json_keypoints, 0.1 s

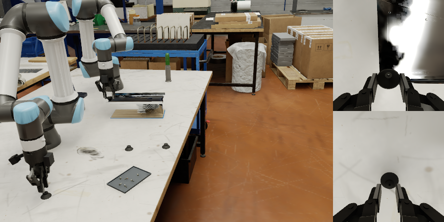R 301 -782 55, 0 -1 -100, -15 99 -1, 24. L 261 -78 139, 0 0 -100, 99 15 0, 37. Camera 982 -1584 703, -24 89 -38, 97 24 -4
{"right": {"points": [301.0, -780.9, 175.2, 304.3, -803.5, 55.4, 297.8, -759.9, 55.1]}, "left": {"points": [260.4, -77.0, 259.1, 289.0, -73.2, 139.2, 232.9, -81.9, 139.0]}}

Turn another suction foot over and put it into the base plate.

{"right": {"points": [300.9, -780.9, 163.2, 304.3, -803.4, 43.4, 297.8, -759.9, 43.1]}, "left": {"points": [261.4, -74.9, 248.1, 287.7, -71.5, 128.2, 236.3, -79.5, 128.0]}}
